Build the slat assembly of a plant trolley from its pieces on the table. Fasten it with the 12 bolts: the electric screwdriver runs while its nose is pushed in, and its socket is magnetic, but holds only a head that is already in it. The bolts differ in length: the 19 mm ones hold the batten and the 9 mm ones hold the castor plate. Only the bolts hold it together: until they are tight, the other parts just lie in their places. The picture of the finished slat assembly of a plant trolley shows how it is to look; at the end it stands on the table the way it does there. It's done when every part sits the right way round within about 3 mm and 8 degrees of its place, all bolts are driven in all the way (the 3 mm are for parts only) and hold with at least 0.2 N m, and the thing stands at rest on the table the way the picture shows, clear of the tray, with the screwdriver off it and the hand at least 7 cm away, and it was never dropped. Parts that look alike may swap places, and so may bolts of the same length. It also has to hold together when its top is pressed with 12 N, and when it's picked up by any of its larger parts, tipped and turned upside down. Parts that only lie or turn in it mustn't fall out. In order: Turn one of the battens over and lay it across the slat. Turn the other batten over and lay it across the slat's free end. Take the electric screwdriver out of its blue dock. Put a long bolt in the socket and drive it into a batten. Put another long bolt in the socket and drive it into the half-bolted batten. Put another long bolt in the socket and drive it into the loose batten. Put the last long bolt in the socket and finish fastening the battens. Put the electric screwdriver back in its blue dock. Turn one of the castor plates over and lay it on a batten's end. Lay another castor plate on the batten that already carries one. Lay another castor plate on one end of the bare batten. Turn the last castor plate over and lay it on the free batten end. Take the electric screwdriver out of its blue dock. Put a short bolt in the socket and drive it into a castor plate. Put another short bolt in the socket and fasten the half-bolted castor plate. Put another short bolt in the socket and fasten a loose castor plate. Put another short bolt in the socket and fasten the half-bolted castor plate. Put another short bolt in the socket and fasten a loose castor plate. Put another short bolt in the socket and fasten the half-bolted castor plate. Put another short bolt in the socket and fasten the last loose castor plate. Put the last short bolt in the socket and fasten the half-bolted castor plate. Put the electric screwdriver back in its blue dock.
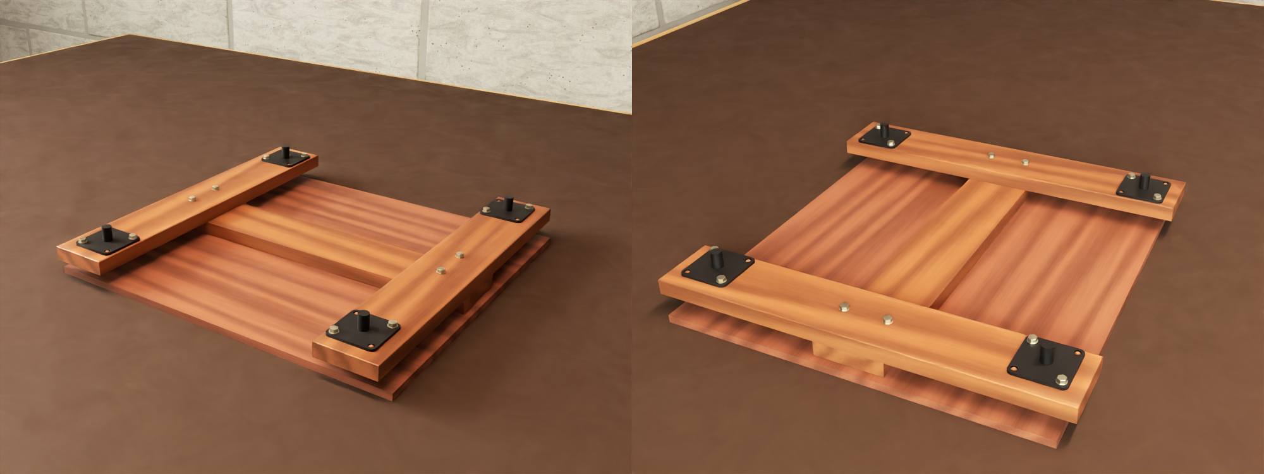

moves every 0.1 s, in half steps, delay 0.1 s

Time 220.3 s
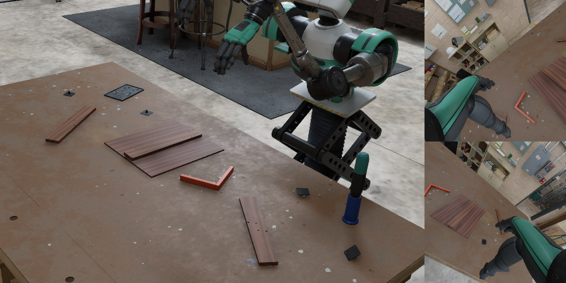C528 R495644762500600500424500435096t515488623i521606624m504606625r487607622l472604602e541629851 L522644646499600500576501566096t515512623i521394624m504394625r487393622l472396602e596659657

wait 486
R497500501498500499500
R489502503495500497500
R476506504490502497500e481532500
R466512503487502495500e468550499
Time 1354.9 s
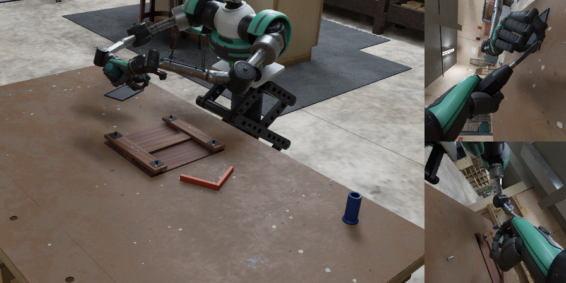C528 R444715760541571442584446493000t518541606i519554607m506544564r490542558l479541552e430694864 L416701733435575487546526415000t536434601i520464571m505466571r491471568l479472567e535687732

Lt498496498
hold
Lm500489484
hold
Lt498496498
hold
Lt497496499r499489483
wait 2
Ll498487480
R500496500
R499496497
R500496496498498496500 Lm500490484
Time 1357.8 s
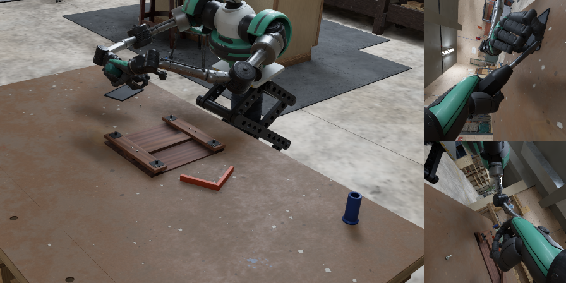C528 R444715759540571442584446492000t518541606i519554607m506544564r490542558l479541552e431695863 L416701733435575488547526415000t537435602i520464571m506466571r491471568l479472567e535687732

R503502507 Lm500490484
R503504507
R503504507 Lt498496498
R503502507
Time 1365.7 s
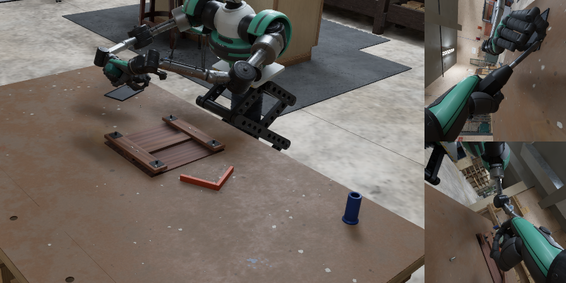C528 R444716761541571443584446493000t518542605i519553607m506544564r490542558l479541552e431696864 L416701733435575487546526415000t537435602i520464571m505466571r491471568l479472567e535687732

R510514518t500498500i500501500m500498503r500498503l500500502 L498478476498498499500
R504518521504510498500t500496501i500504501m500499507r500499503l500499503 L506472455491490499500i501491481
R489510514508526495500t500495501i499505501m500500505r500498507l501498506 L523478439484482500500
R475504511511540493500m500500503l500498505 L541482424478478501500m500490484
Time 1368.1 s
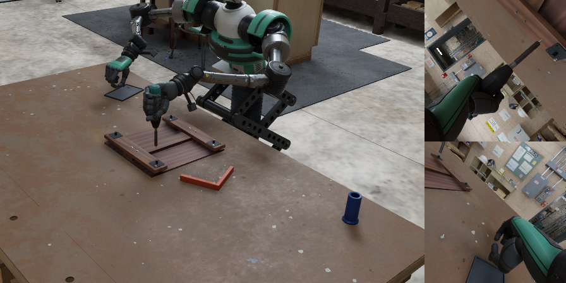C528 R416724780483594472451467419000t518536606i518558608m507543574r490540566l479539560e428681899 L463686641489515402597481486000t536435602i520464571m505466571r491471568l479472567e566682722

R512508558497554482500 L515524483
R517508561497554482500 L504522500l499487480
R516506563498554480500
R516504563498554480500
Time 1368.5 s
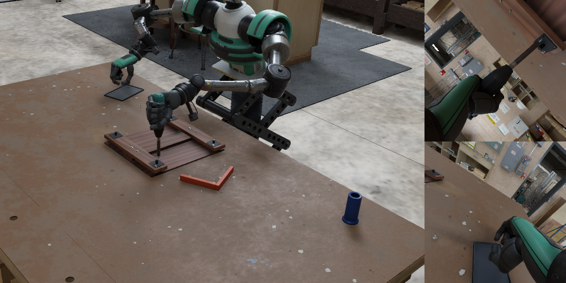C528 R418726793486596474418474449000t518536606i518558608m507543574r490540566l479539560e430683903 L467690636495509401598481493000t536435602i520464571m505466571r491471568l479472567e565685723

R517506564498554480500e501498505
R517508564498554480500 L501498503502500501500
R516508563500554481500
R515506560500554481500
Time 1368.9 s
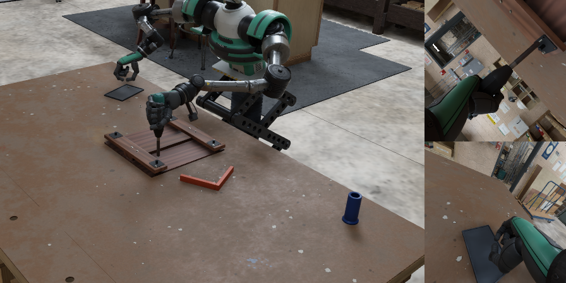C528 R422727806490597476402486486000t518536606i518558608m507543574r490540566l479539560e431683905 L467690636495509401598481493000t536435602i520464571m505466571r491471568l479472567e566685723

R516508559498554480500
R514512550499546483500 Ll498488480
R513518540499534486500
R509526524502520489500
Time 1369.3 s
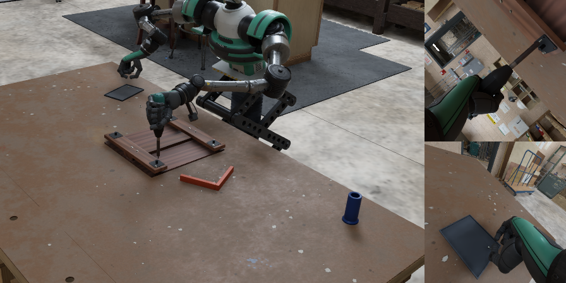C528 R424728816493597477402497518000t518536606i518558608m507543574r490540566l479539560e432684906 L467690636495509401598481493000t536435602i520464571m505466571r491471568l479472567e566685723

R504534512
R502526504501502498500
hold
R502500501
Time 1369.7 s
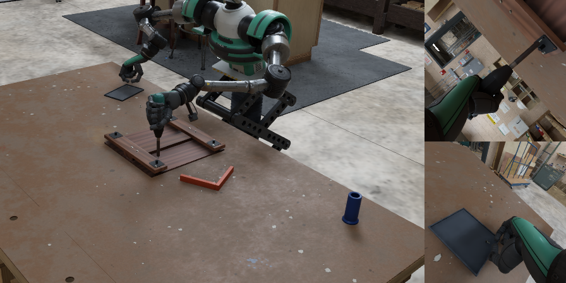C528 R425734820495597477404502527000t518536606i518558608m507543574r490540566l479539560e432686907 L467690636495509401598481493000t536435602i520464571m505466571r491471568l479472567e566685723

L502496501
hold
hold
hold
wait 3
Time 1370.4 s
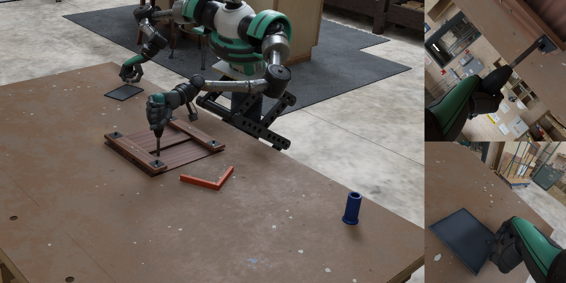C528 R425734820495597477404502527000t518536606i518558608m507543574r490540566l479539560e432686907 L467690636495509401598481493000t536435602i520464571m505466571r491471568l479472567e566685723

hold
hold
hold
hold
Ll499487480
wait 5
Ll498487480
hold
hold
hold
hold
L499498502
L496502502
L496504502
hold
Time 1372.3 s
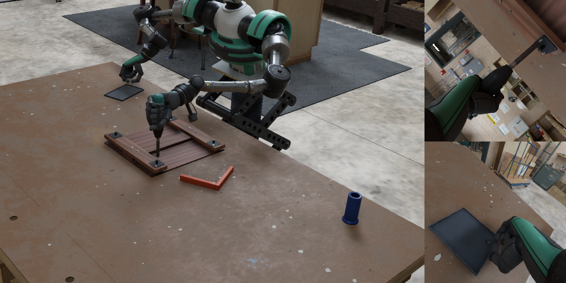C528 R425734820495597477404502527000t518536606i518558608m507543574r490540566l479539560e432686907 L467691636495509401598481493000t536435602i520464571m505466571r491471568l479472567e565685723

L500500500m501490484
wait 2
L501496503
hold
Lm500490484
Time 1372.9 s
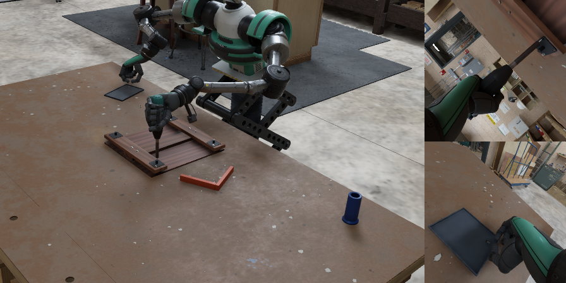C528 R425734820495597477404502527000t518536606i518558608m507543574r490540566l479539560e432686907 L467691636495509401598481493000t536435602i520464571m506466571r491471568l479472567e565686723

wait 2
Lm499489484
L503498502
hold
L503498502
hold
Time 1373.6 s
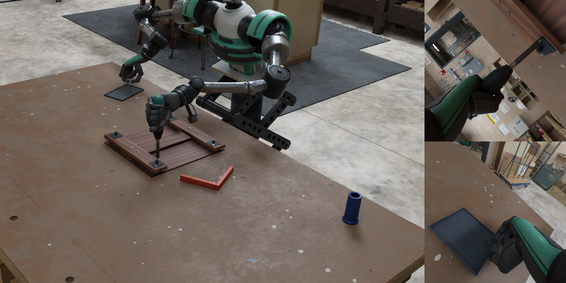C528 R425734820495597477404502527000t518536606i518558608m507543574r490540566l479539560e432686907 L467691636495509401598481493000t536435602i520464571m505466571r491471568l479472567e565686723

hold
hold
Lt498495497
hold
Ll497488481
hold
L502496501
Ll498487481
hold
L501496503
Ll498487480
Lm500489485
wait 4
Ll499487480
hold
hold
Ll498487480
L499500502
L499502502
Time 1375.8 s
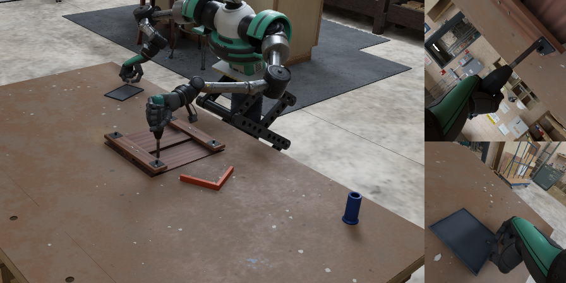C528 R425734820495597477404502527000t518536606i518558608m507543574r490540566l479539560e432686907 L467691636495509401598481493000t537435601i520464571m505466571r491471568l479472567e565686723

hold
hold
hold
L501496503
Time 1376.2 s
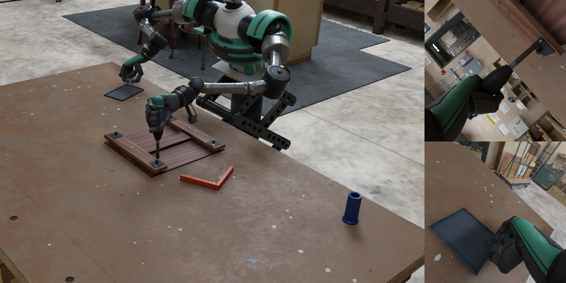C528 R425734820495597477404502527000t518536606i518558608m507543574r490540566l479539560e432686907 L467692636495509401598481493000t537435601i520464571m505466571r491471568l479472567e565686723

hold
hold
hold
Lt497495498
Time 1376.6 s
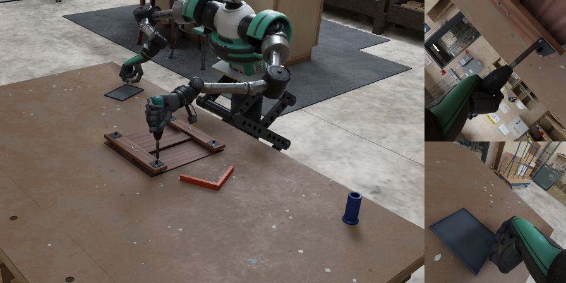C528 R425734820495597477404502527000t518536606i518558608m507543574r490540566l479539560e432686907 L467692636495509401598481493000t537435601i520464571m505466571r491471568l479472567e565686723

hold
hold
hold
hold
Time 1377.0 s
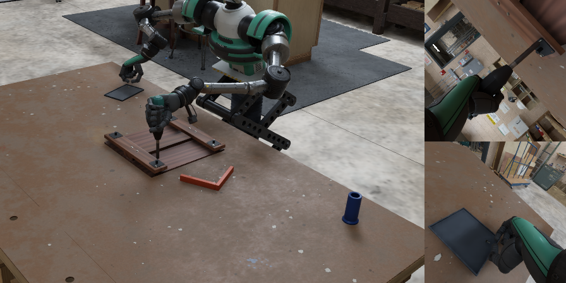C528 R425734820495597477404502527000t518536606i518558608m507543574r490540566l479539560e432686907 L467692636495509401598481493000t536435602i520464571m505466571r491471568l479472567e565686723

hold
Lm500490484
hold
hold
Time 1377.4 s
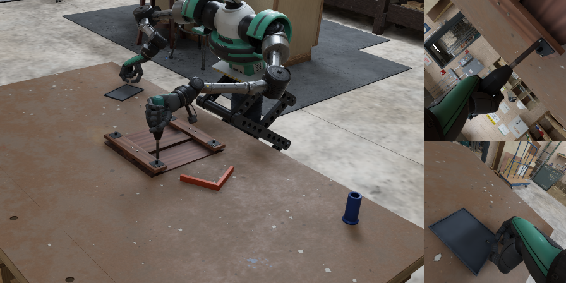C528 R425734820495597477404502527000t518536606i518558608m507543574r490540566l479539560e432686907 L467692636495509401598481493000t536435602i520464571m505466571r491471568l479472567e565686723

Lt497495496
hold
Ll498488481
hold
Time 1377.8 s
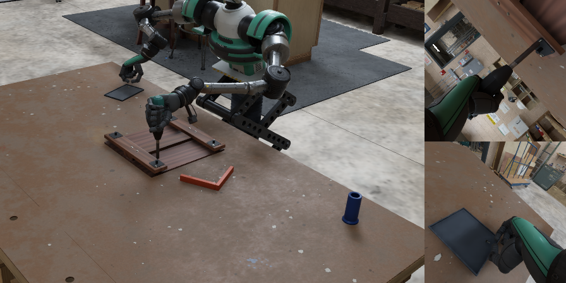C528 R425734820495597477404502527000t518536606i518558608m507543574r490540566l479539560e432686907 L467692636495509401598481493000t536435602i520464571m506466571r491471568l479472567e565686723

L501500503
L501504503
L501508503t498496498
L502510501
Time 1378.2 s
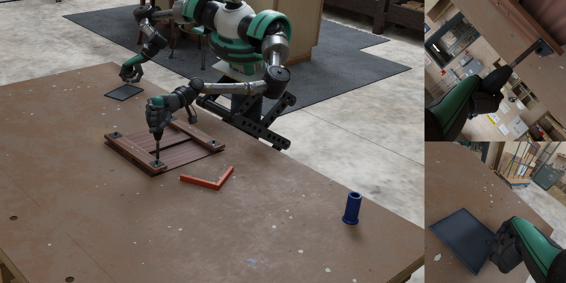C528 R425734820495597477404502527000t518536606i518558608m507543574r490540566l479539560e432686907 L467693636495509401598481493000t536434601i520464571m506466571r491471568l479472567e565687723

L502512501
L500512500
L500512500503500499500
hold
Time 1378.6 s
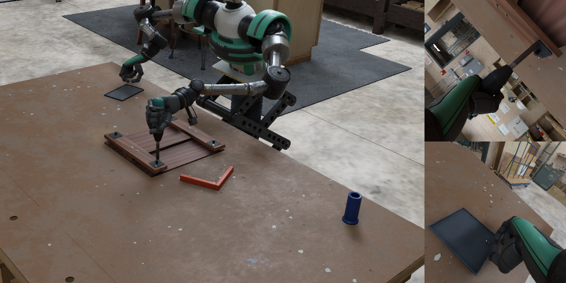C528 R425734820495597477404502527000t518536606i518558608m507543574r490540566l479539560e432686907 L467694636494509401598481493000t536434601i520464571m506466571r491471568l479472567e565687724

L501508503
hold
hold
L501510503
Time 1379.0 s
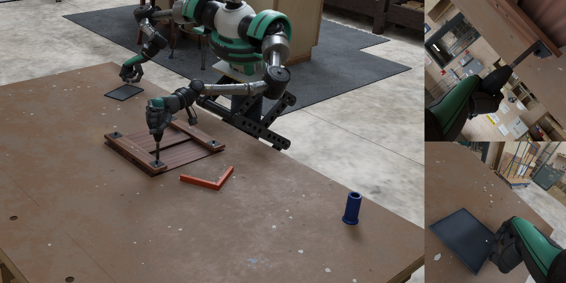C528 R425734820495597477404502527000t518536606i518558608m507543574r490540566l479539560e432686907 L467694636494509401598481493000t536434601i520464571m506466571r491471568l479472567e565687724

hold
Ll499487480
L499512502
hold
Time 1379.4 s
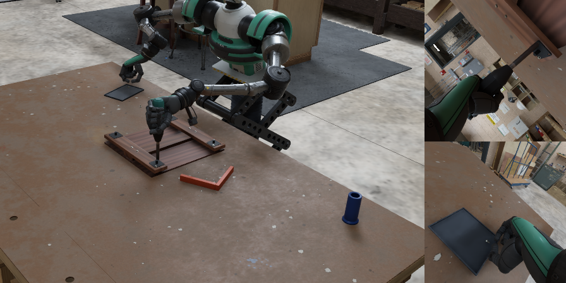C528 R425734820495597477404502527000t518536606i518558608m507543574r490540566l479539560e432686907 L467694636494509401598481493000t536434601i520464571m506466571r491471568l479472567e565687724

hold
hold
hold
L501512503
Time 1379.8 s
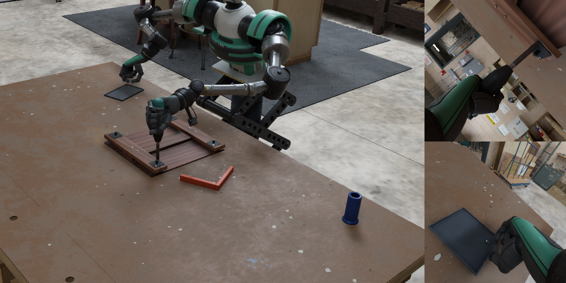C528 R425734820495597477404502527000t518536606i518558608m507543574r490540566l479539560e432686907 L467694636494509401598481493000t536434601i520464571m506466571r491471568l479472567e565687724

Ll498487481
hold
hold
hold
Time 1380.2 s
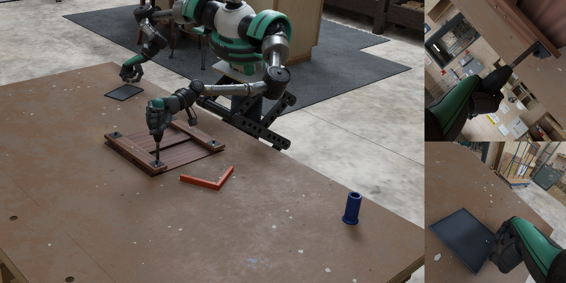C528 R425734820495597477404502527000t518536606i518558608m507543574r490540566l479539560e432686907 L467694636494509401598481493000t536434601i520464571m505466571r491471568l479472567e565687724

L499512502
hold
L501512503
hold
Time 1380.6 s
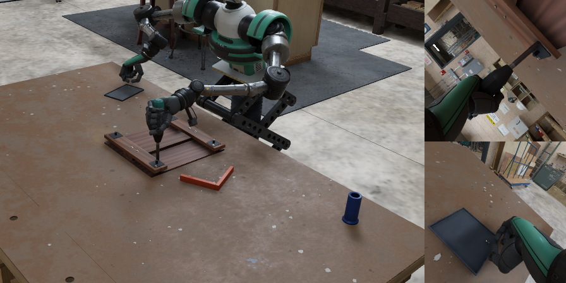C528 R425734820495597477404502527000t518536606i518558608m507543574r490540566l479539560e432686907 L467694636494509401598481493000t536434601i520464571m505466571r491471568l479472567e565687724

hold
hold
L499512502
hold
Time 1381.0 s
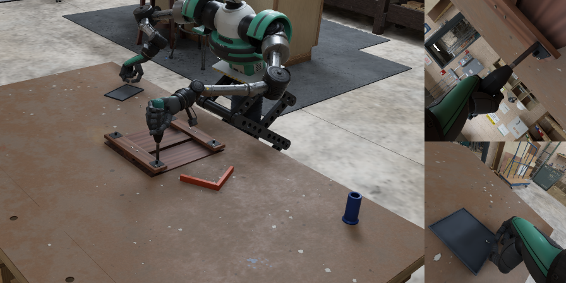C528 R425734820495597477404502527000t518536606i518558608m507543574r490540566l479539560e432686907 L467695636494509401598481493000t536434601i520464571m505466571r491471568l479472567e565688724

hold
L501512503
hold
hold
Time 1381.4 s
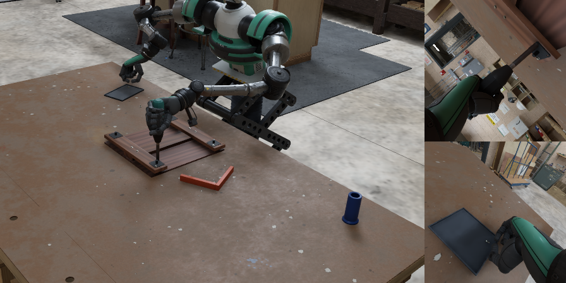C528 R425734820495597477404502527000t518536606i518558608m507543574r490540566l479539560e432686907 L467695636494509401598481493000t536434601i520464571m505466571r491471568l479472567e565688724

Li501491481
L499512502
hold
Lt497495498
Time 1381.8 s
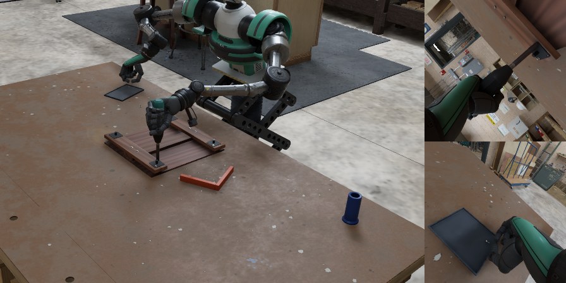C528 R425734820495597477404502527000t518536606i518558608m507543574r490540566l479539560e432686907 L467695636494509401598481493000t536434601i519464571m505466571r491471568l479472567e565688724

L501512503
R499502497500502500500
R499504495500508500500e496502484 Lm500489485
R496506491500514500500 L499512502
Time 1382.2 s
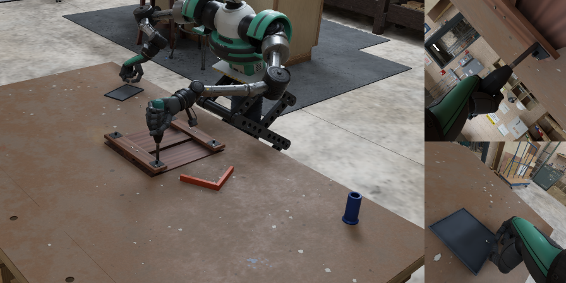C528 R425734820495597477404501527000t518536606i518558608m507543574r490540566l479539560e432686906 L467695636495509401598481493000t536435602i519464571m505466571r491471568l479472567e565688724

R494508487500516500500
R496512488502516501500 L499514502
R495512492502512501500 L499514502
R499512495500506500500
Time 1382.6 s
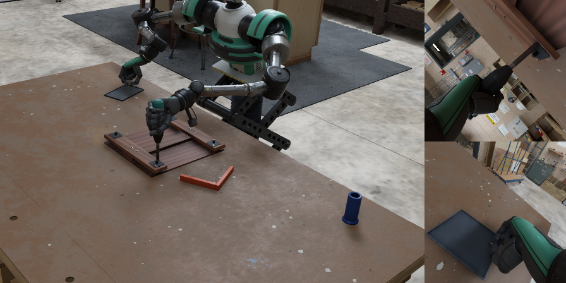C528 R424736818492597478407501538000t518536606i518558608m507543574r490540566l479539560e431689901 L467695636494509401598481493000t536435602i519464571m505466571r491471568l479472567e565687724

R502512497 Li502492481
R505512496
R508512495
R508512495
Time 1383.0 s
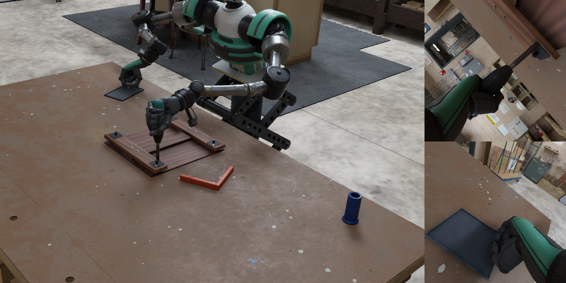C528 R425738817492597478408501540000t518536606i518558608m507543574r490540566l479539560e431690899 L467695636494510401598481493000t536435602i520464571m505466571r491471568l479472567e565687724

L499512502
R503508499501500498500t500498501
Rt500501500i500498500r500500499l500500499 L499514502
Rt500502499i500497499m500500497r500500497l501500497
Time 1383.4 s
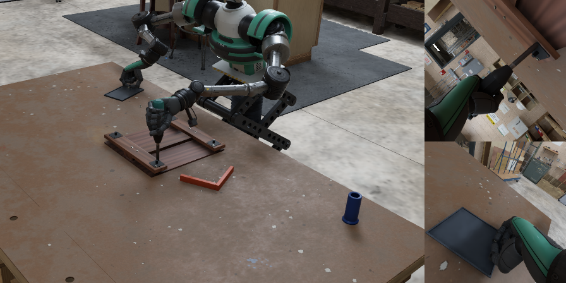C528 R425739816491597478409501540000t518537605i518558607m507543574r490540566l479539560e431691898 L467695636494509401598482493000t536435602i520464571m505466571r491471568l479472567e565687724

R501506498 Lt498495497l498488480
Rt500502500i500498500m500500497r500500497l501500497
Rm500500497r500500497l500500497
Rm500500497r500500497
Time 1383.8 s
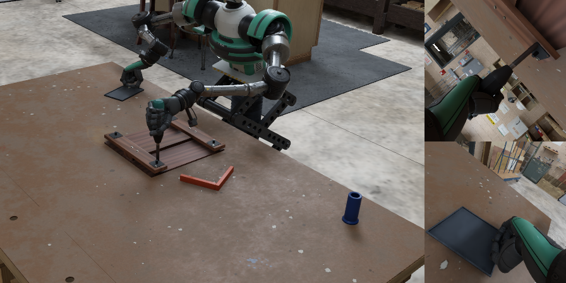C528 R426739816491597479409501540000t518539604i519555606m507543571r490540563l479539557e431691898 L467695636494510401598482493000t536435602i520464571m505466571r491471568l479472567e565688724

Rm500500497r500500497l500501498
Rt500501500i500499500m500500497r500501498 Li502492481
Rm500501498l500501499
Rt500502500m500501498r500501499l500501499
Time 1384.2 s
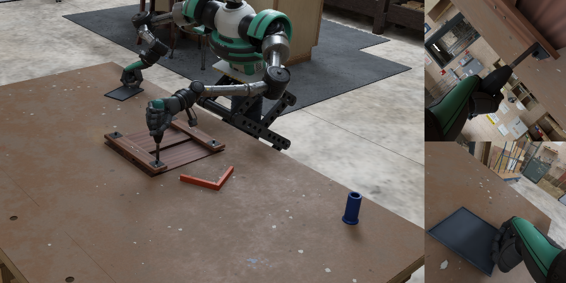C528 R426739816492597478409501540000t518540604i519554606m507543567r490540559l479540554e431691898 L467695636494510401598482493000t536435602i520464571m505466571r491471568l479472567e565687724

Rr499501499l500501499 Ll499487480
Ri500499500l500501499
Rr500501499
Rr500501499
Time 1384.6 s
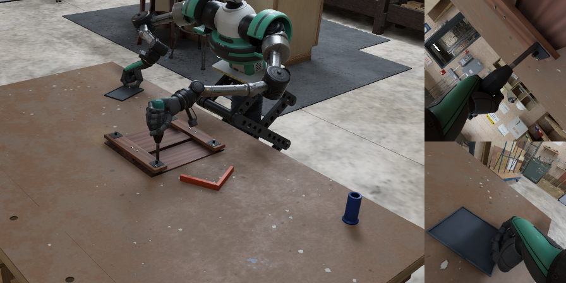C528 R426739816492597478409501540000t518540605i519554606m507544565r490541558l479541553e431691898 L467695636494510401598482493000t536435602i520464571m505466571r491471568l479472567e565687724

Lr500489483
hold
hold
Lm500490484r499489483
